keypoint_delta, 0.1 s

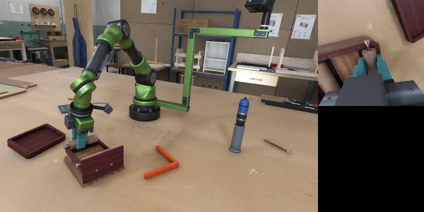R -261 383 642, -21 96 19, -63 -29 72, 29. Camera 450, 2 35 94, 100 -5 0

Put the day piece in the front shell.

R502504502489497502501502490
